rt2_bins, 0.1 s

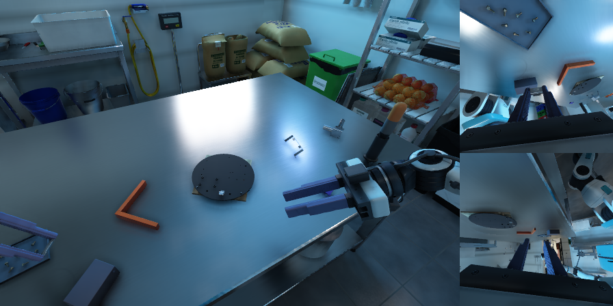R 437 -134 905, 3 90 -44, -98 11 17, 38. L 358 386 867, 2 -67 -74, 98 -14 15, 32. Base. Head 0 41. Camera 154 0 1303, 75 0 -66, 0 -100 0

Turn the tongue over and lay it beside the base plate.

0 132 133 129 139 125 130 179 133 112 130 119 116 118 212 128 128 128 128 128
